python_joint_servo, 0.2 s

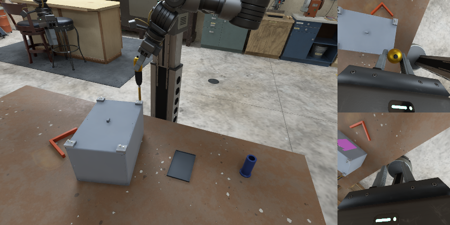R joints 109 59 -109 119 -70 8 -17, 470 -332 358, 11 21 -97, -19 -96 -23, 39. L joints 88 52 -80 126 -70 2 96, 472 203 371, 17 -44 -88, -93 -37 0, 34. Torso joints 868. Base. Camera 1058 660 678, -72 -38 -58, -50 87 5
right.servo_j([1.910, 1.023, -1.898, 2.084, -1.218, 0.146, -0.292])
right.gripper.move(0.039)
left.servo_j([1.538, 0.908, -1.394, 2.192, -1.219, 0.027, 1.683])
left.gripper.move(0.034)
torso.move(0.868)
base.move(0.000, 0.000, 0.000)

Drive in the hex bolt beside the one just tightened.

left.servo_j([1.536, 0.908, -1.395, 2.192, -1.217, 0.025, 1.681])
left.gripper.move(0.000)
